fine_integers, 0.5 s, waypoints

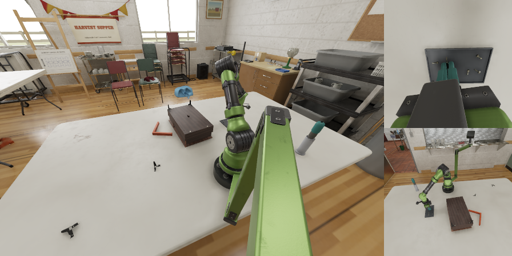R 64 -389 17, 6 9 -99, 84 -54 0, 6. Camera 16 421 561, 33 -73 -60, -91 -41 0
6412,-38918,1654,-27086,-14775,-1434,597

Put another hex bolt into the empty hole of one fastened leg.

9780,-39475,7283,-26069,-17643,-3393,6
